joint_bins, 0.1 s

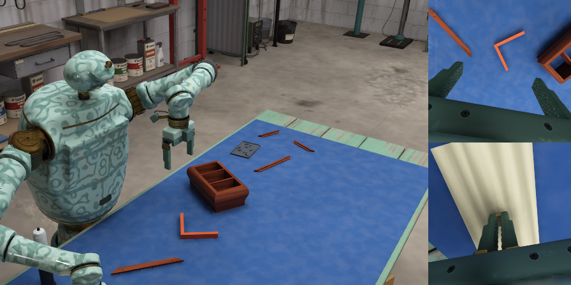R joints 77 63 -83 90 105 -89 -109, 502 -404 23, 0 0 -100, 29 96 0, 7. L joints 132 27 -98 107 151 -107 111, 432 83 313, 0 1 -100, 0 100 1, 110. Torso joints 257. Base. Camera 1285 -1033 1087, -48 75 -45, 83 55 2

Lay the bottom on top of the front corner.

132 130 129 131 132 122 131 0 128 128 128 128 128 128 128 255 128 128 128 128
